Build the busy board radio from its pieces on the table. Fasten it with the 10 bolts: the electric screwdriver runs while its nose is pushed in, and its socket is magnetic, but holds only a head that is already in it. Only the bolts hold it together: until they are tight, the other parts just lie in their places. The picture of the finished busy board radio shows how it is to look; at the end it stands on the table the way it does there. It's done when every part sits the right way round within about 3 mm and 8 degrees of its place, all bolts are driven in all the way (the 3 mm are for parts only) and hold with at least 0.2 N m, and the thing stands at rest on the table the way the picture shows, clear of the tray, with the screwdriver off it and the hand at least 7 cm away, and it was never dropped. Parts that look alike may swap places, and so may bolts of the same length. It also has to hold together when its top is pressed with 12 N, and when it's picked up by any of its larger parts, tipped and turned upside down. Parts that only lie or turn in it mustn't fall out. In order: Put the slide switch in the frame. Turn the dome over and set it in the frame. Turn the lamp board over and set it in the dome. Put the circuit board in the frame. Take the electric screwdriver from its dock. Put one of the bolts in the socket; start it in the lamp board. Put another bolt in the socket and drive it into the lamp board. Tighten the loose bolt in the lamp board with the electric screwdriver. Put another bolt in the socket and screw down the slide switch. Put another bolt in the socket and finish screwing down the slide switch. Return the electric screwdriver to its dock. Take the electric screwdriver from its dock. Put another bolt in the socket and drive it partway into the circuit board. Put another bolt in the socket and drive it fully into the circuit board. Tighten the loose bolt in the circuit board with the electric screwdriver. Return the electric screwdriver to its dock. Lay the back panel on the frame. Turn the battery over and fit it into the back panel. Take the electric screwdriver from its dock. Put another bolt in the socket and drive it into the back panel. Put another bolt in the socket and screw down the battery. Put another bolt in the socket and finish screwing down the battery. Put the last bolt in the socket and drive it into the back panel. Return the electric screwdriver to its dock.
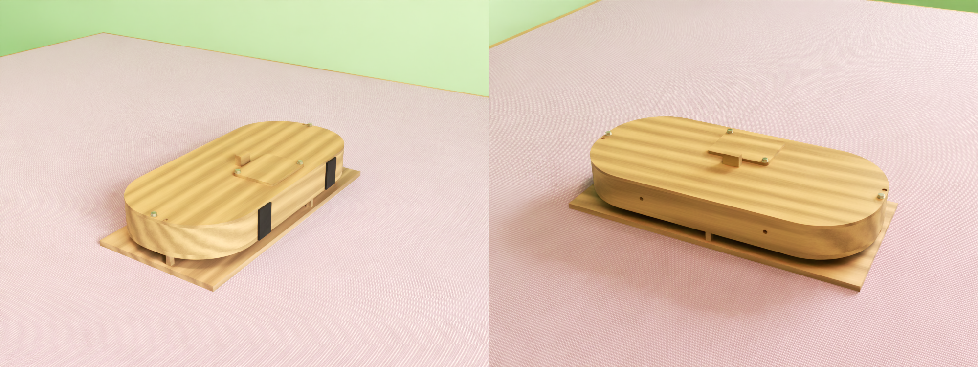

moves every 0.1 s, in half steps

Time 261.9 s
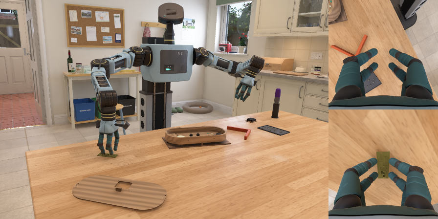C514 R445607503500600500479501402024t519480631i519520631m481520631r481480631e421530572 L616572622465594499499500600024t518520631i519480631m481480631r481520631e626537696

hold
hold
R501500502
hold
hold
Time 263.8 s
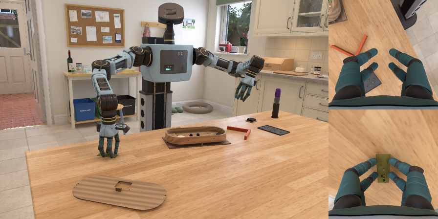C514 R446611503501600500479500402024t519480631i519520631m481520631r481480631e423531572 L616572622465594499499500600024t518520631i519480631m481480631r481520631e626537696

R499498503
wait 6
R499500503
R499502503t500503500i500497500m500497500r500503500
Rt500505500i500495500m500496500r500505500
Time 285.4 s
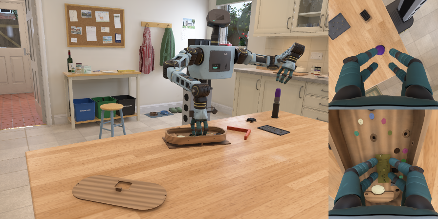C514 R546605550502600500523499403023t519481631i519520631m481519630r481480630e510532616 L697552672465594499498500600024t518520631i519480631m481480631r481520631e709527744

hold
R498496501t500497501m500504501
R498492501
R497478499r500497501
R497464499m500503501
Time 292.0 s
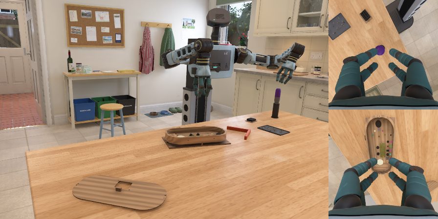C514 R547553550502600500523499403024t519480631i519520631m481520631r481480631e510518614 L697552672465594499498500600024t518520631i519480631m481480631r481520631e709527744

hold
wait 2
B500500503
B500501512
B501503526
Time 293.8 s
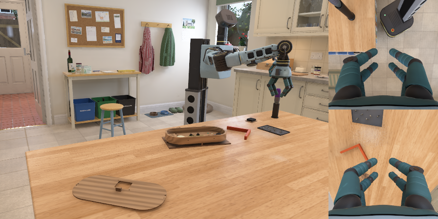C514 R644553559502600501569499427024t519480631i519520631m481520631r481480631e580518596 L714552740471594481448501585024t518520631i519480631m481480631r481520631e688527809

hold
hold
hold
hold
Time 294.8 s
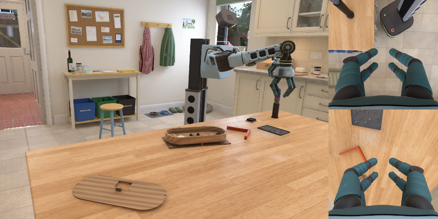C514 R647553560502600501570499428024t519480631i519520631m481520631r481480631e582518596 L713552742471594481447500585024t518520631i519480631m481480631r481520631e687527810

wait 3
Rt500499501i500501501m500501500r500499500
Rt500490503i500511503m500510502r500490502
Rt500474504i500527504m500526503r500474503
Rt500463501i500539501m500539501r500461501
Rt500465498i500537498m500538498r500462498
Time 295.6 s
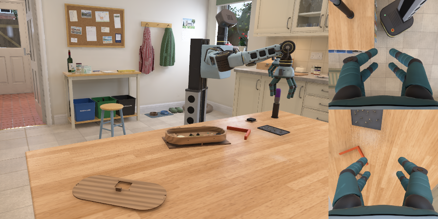C514 R647553560502600501570499428080t519451635i519547635m481547635r481453635e582518596 L713552742471594481447500585024t518520631i519480631m481480631r481520631e687527810

Rt500476496
Ri500513497
hold
hold
Rt500502500i500499500m500498500r500502500
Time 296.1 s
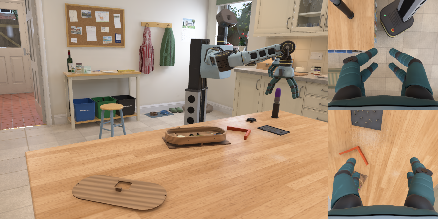C514 R647553560502600501570499428112t519434631i519565632m481566631r481434631e582518596 L713552742471594481447500585024t518520631i519480631m481480631r481520631e687527810

R500498509t500512500i500489500m500488500r500512500
R505498518
R514500538500498500500t500511499i500490499m500490499r500510499
R526502559500496500500t500511500i500491499m500490499r500510499
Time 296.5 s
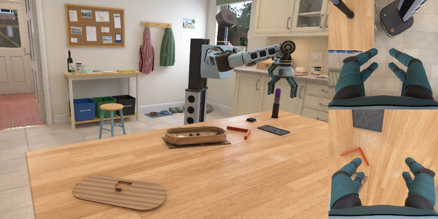C514 R648553562502600501570499428093t519446631i519555632m481555632r481445632e582518596 L713552742471594481447500585024t518520631i519480631m481480631r481520631e687527810

R537504582500494500500t500512497i500490499m500490499r500510499
R546504598500494500500t500512491i500489497m500488495r500512495
R549502612500494500500t500512487i500489490m500487488r500512488
R550496621500494500500t500505491i500488487m500493491r500507491
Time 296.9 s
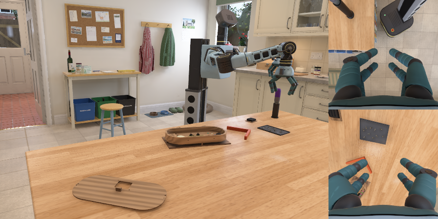C514 R656554580501600500572499431063t519463621i519542627m481540625r481460625e583520596 L713552742471594481447500585024t518520631i519480631m481480631r481520631e687527810

R547492625502492499500t500504494i500494491m500495491r500505491
R548492627503492501500t500499500i500497497m500498498r500502498e545504507
R549494624503492501500t500506499i500494501m500492499r500509499
R550494621t500511496i500485498m500484496r500517496e557488512
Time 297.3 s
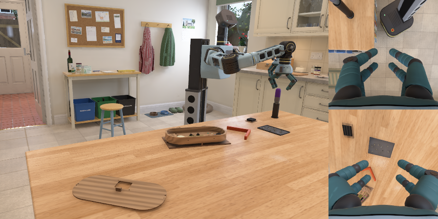C514 R665553601501600500575499434053t519466619i519535621m481535621r481466621e590521597 L713552742471594481447500585024t518520631i519480631m481480631r481520631e687527810

R550496618502494499500t500515494i500479495m500479493r500522493e560484512 Le501498497
R549500619502494499500i500484495m500484494r500516494e562476516
R548504622502492499500t500491502i500510498m500510500r500489500
R551500623500492500500t500488504
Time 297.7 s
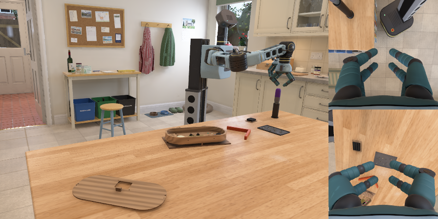C514 R673553622501600500578499437035t518473616i519524618m481523616r481477616e601518600 L713552742471594481447500585024t518520631i519480631m481480631r481520631e687527810

R553498626500492500500e582482536
R554498625500492500500
R553498624502494499500i500503500e583478550
R551500623502494499500
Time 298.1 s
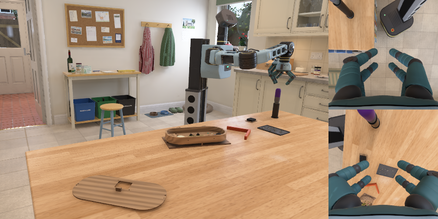C514 R683553643500600500580500440054t518465618i519535618m481535618r481465618e615516607 L713552742471594481447500585024t518520631i519480631m481480631r481520631e687527810

R550500621502494499500
R550502618502492499500
R546500610
R536498597502494499500
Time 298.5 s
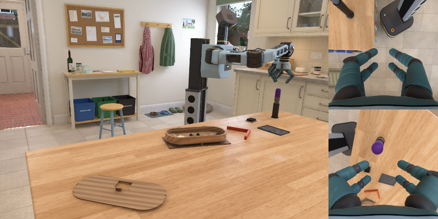C514 R692553663499600500582501443054t518465618i519535618m481535618r481465618e629514619 L714552742471594481447500585024t518520631i519480631m481480631r481520631e687526810

R525496573
R517496550501496497500e527490535
R508498527 Le503506496
hold
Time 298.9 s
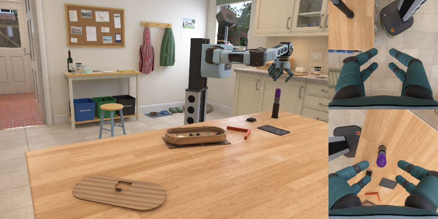C514 R695553672500600500584500445054t518465618i519535618m481535618r481465618e635513626 L713552742471594481447500585024t518520631i519480631m481480631r481520631e687526810

R499500503
hold
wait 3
R496500497
R495508496
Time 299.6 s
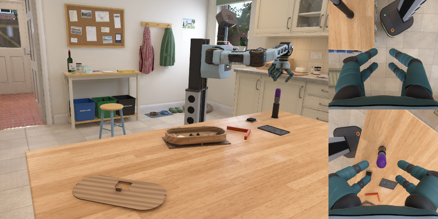C514 R695553672500600501584500445054t518465618i519535618m481535618r481465618e635514627 L713552742471594481447500585024t518520631i519480631m481480631r481520631e687527810

R493516495
R489530492
R484542493e489516485
R483556491
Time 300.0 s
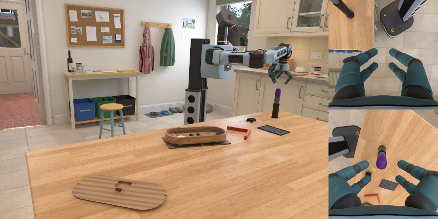C514 R694557671501600501584500445054t518465618i519535618m481535618r481465618e634516625 L714552742471594481447500585024t518520631i519480631m481480631r481520631e687527810

R483564491
R486564492
R491562496
R495560498
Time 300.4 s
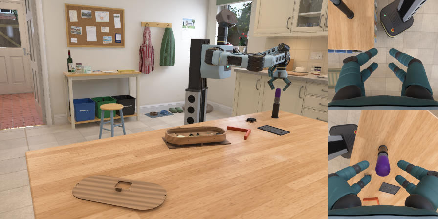C514 R692568670500600501584500445054t518465618i519535618m481535618r481465618e632521623 L713552742471594481447500585024t518520631i519480631m481480631r481520631e687527810

R496558500
R498552501
R497544499
R498532501
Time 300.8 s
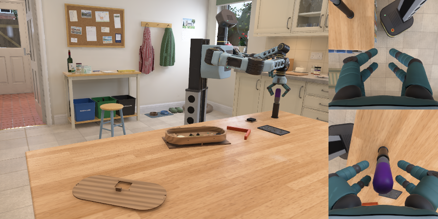C514 R692577670500600501584500445054t518465618i519535618m481535618r481465618e631525623 L714552742471594481447500585024t518520631i519480631m481480631r481520631e687527810

R497522502
hold
hold
hold
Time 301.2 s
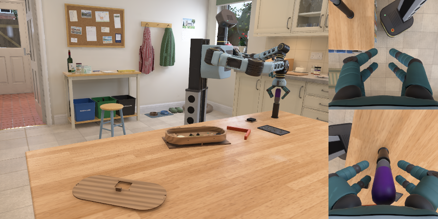C514 R692581671500600501584500445054t518465618i519535618m481535618r481465618e631527623 L714552742471594481447500585024t518520631i519480631m481480631r481520631e687527810

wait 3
R497502499
R497506499
R497510499
R497512499
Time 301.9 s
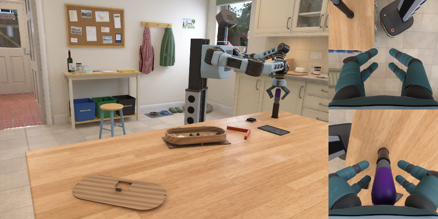C514 R692582671500600501584500445054t518465618i519535618m481535618r481465618e631527623 L713552742471594481447500585024t518520631i519480631m481480631r481520631e687527810

R497512499
R499512498
R496510497
R496510497
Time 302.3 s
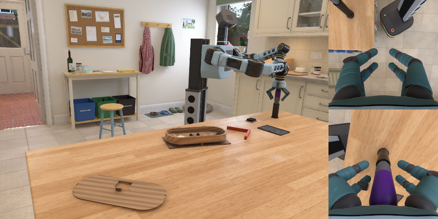C514 R692584671500600501584500445054t518465618i519535618m481535618r481465618e631528623 L714552742471594481447500585024t518520631i519480631m481480631r481520631e687527810

R496510497
R497510499
R497498499
hold
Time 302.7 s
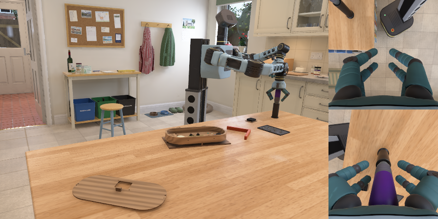C514 R692585670501600501584500445054t518465618i519535618m481535618r481465618e631529623 L713552742471594481447501585024t518520631i519480631m481480631r481520631e687527810

hold
hold
hold
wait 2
Rt500507495i500493495m500493495r500507495
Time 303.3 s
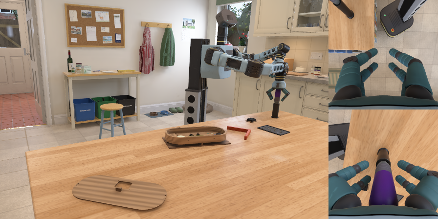C514 R692584670500600501584500445054t518465618i519535618m481535618r481465618e631528623 L713552742471594481447500585024t518520631i519480631m481480631r481520631e687527810

hold
Rt500506495i500493495m500494495r500506495
Rt500503496i500496496m500496496r500504496
Rt500502497i500497497m500497497r500503497
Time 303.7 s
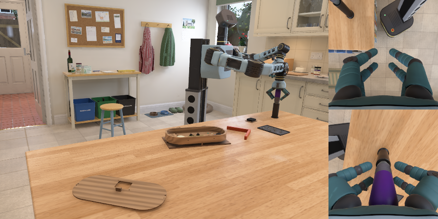C514 R692584670500600501584500445040t519472612i519528613m481528613r481472613e631528623 L713552742471594481447500585024t518520631i519480631m481480631r481520631e687527810

Rt500502497m500498497
Rt500503498i500497498m500498498r500503498
Rt500504499i500497498m500497498r500503498
Rt500504500i500497499m500496499
Rt500505500i500496499m500496499r500503499
Rt500505500i500495500m500495500r500504500
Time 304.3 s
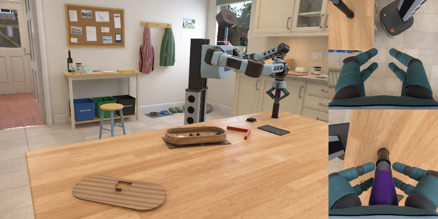C514 R692584670500600501584500445029t519478609i519524609m481523609r481476609e631528623 L713552742471594481447500585024t518520631i519480631m481480631r481520631e687527810

Rt500505500i500495500m500495500r500505500
Rt500505500i500495500m500495500r500505500
Rt500505500i500495500m500495500r500505500
Rt500505500i500495500m500495500r500505500
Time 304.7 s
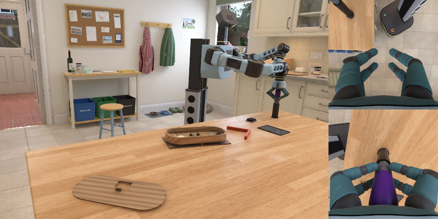C514 R692584670500600501584500445017t519485609i519518609m481518609r481481609e631528623 L713552742471594481447500585024t518520631i519480631m481480631r481520631e687527810

Rt500505500i500495500m500495500r500505500
Rt500500499i500495500m500500499r500505500
Rt500501499i500499499m500499499r500501499
Rt500505496i500493495m500492495r500507495
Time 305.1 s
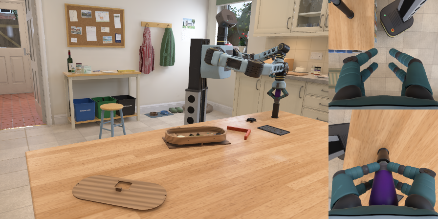C514 R692584670500600501584500445012t519487610i519514610m481516610r481485610e631528623 L713552742471594481447500585024t518520631i519480631m481480631r481520631e687527810

Rt500510493i500487489m500484489r500513489
Rt500513490i500483485m500481485r500518485
Rt500511491i500485488
Rm500483486
Rr500516487
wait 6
R497496499
R497494499
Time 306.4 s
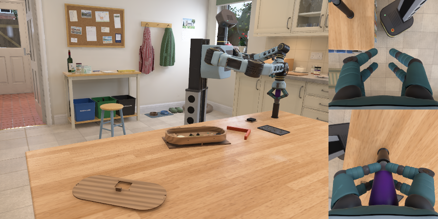C514 R692584670500600501584500445007t519489608i519512608m481514609r481486608e631529623 L714552742471594481447500585024t518520631i519480631m481480631r481520631e687527810

R498488501
R498480501
R496468500
R496452497i500486489
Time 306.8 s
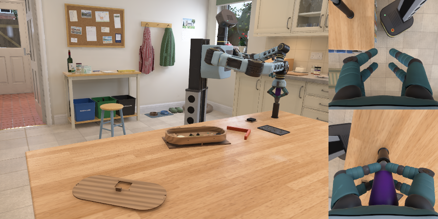C514 R692581671500600501584500445007t519489608i519512608m481514609r481486608e631528623 L714552742471594481447500585024t518520631i519480631m481480631r481520631e687527810

R497438499
R500426500
R498418501
R498412501
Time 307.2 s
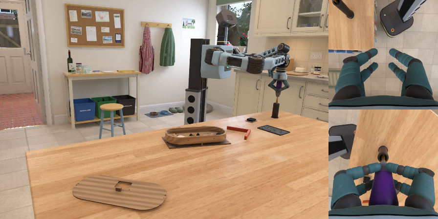C514 R692569671501600501584500445007t519489608i519511608m481514609r481486608e632523623 L714552742471594481447500585024t518520631i519480631m481480631r481520631e687527810

R497416499t500510492r500516486
R498424501m500483485
R498438501e507468508
R498456501 Le503502496
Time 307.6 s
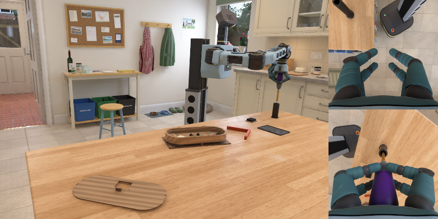C514 R692558671501600501584500445007t519489608i519511608m481514609r481486608e633517624 L714552742471594481447500585024t518520631i519480631m481480631r481520631e687527810

R497472499e504482503
hold
hold
hold
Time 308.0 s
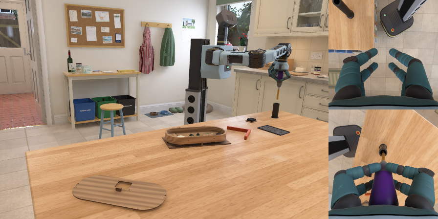C514 R692554671500600501584500445007t519489608i519511608m481514609r481486608e633515624 L714552742471594481447500585024t518520631i519480631m481480631r481520631e687527810

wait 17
Ri500487490
hold
hold
hold
hold
hold
hold
hold
hold
hold
hold
hold
Rm500483484
hold
hold
hold
hold
hold
hold
Rt500510493
hold
R497494499
R497490499
R497486499
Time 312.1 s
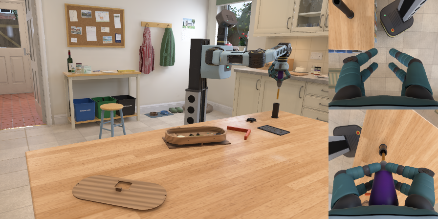C514 R692554671500600501584500445007t519489608i519511608m481514609r481486608e633515624 L714552742471594481447500585024t518520631i519480631m481480631r481520631e687527810

R496484497
R496484497
R496484497r500516485e500484500
R497486499 Le501498497
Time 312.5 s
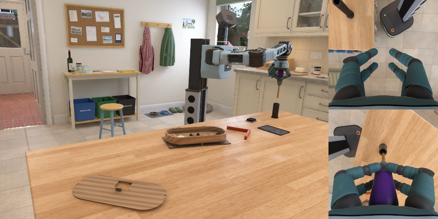C514 R692551670500600501584500445007t519489608i519511608m481514609r481486608e633514624 L714552742471594481447500585024t518520631i519480631m481480631r481520631e687527810

hold
R496496500
hold
hold
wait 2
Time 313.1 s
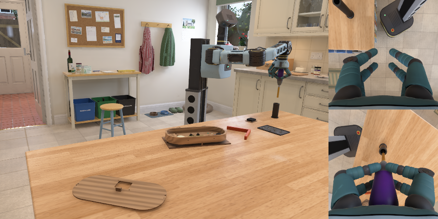C514 R692551670500600501584500445007t519489608i519511608m481514609r481486608e633513624 L714552742471594481447500585024t518520631i519480631m481480631r481520631e687527810

B498495492
B493486476
B488475457
B484467444
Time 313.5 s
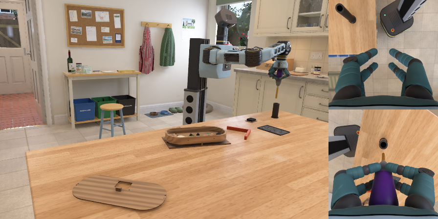C514 R688551665500600500581500442007t519489608i519511608m481514609r481486608e622513618 L712553735469594482451501587024t518520631i519480631m481480631r481520631e687527800

B482463439
B482465442
B486472453
B492483471
